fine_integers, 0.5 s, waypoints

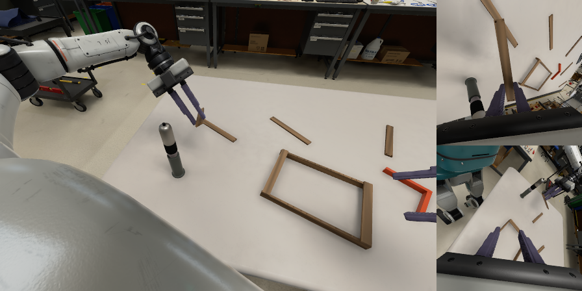R 415 -154 282, -1 67 -74, 73 51 45, 52. L 482 335 185, 0 -61 -79, 67 -59 45, 24. Base. Head 32 48. Camera 137 42 551, 57 35 -74, 53 -85 0
41477,-15400,28158,-10704,-24699,-9410,5200,48236,33549,18536,23456,9017,-3096,2357,0,0,0,5577,8375

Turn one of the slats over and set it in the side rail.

42878,-10804,28439,-12904,-19004,-11210,5200,47329,20368,25858,17873,11984,-7112,35,1,0,0,5572,8375
